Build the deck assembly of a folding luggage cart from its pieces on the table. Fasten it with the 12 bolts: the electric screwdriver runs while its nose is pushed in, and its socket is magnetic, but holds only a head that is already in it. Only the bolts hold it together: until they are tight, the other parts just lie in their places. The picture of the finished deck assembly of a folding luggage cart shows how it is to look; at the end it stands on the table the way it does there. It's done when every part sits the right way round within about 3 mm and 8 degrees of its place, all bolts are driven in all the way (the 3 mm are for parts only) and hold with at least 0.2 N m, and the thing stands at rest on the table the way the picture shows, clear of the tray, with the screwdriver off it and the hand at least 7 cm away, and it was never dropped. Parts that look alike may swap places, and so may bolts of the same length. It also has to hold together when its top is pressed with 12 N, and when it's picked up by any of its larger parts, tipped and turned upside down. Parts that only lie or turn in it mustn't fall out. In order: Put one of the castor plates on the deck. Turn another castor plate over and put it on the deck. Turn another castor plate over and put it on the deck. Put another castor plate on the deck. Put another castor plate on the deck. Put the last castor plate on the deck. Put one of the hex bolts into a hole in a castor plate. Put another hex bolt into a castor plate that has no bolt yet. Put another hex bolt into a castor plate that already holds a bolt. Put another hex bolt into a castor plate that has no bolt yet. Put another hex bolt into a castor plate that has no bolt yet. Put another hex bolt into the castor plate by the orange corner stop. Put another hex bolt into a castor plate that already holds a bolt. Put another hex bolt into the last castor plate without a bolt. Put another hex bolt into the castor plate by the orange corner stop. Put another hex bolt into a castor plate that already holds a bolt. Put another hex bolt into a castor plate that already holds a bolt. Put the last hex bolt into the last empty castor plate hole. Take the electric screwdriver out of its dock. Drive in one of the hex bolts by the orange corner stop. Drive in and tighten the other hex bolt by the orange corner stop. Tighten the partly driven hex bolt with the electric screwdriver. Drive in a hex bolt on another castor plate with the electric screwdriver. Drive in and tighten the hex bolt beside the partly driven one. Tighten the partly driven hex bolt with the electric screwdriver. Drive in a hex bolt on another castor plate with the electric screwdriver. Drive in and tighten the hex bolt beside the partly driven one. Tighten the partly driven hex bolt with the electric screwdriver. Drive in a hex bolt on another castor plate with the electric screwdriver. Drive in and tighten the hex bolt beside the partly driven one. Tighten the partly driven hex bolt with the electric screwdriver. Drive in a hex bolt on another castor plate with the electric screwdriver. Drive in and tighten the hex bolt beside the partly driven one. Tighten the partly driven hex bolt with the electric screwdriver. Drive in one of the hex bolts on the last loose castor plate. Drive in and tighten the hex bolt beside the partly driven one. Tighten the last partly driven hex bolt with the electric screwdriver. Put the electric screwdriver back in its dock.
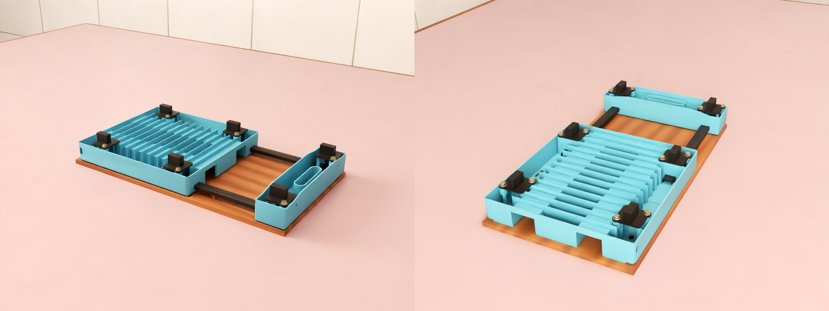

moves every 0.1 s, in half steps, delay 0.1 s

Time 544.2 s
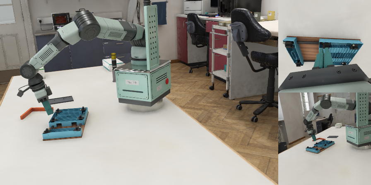C518 R380635592524597509468499595006e435535593

R493510497503500488500
R487516495506500481500
R485522494507500477500
R486524497506500479500
R492522499504500484500
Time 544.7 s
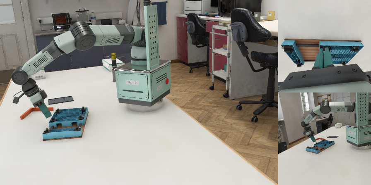C518 R377639591538591514468499595006e428546597

R496520499501500492500
R499516497
R500510500
hold
R500502500
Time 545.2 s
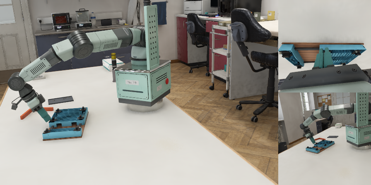C518 R377643591543589515468500595006e423556601

hold
hold
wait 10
R498502499
hold
R500502500
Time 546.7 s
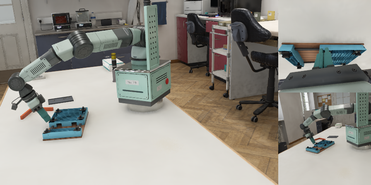C518 R377643591543589515468500595006e423556601

R500502500
R500502500
R500502500
R500502500
R500504500
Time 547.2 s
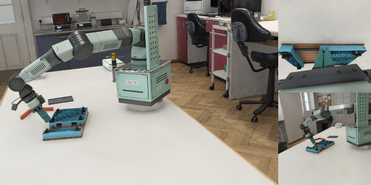C518 R377644591543589515468500595006e423557601

hold
R500502500
R500502500
hold
hold
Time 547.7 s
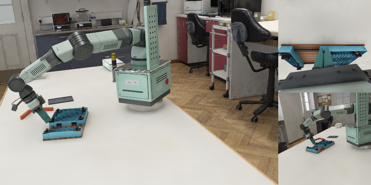C518 R377645591543589515468500595006e423558602

hold
hold
hold
hold
hold
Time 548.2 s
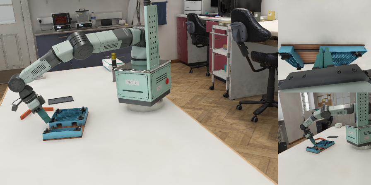C518 R377645591543589515468500595006e423558602

hold
hold
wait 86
R500500500501500498514
R500500500501500498504
hold
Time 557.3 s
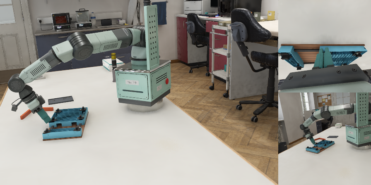C518 R377645591544589515468500595011e423558602

R500498500
R500494500
R500490500
R499484502499498502500
R497476512499494504500
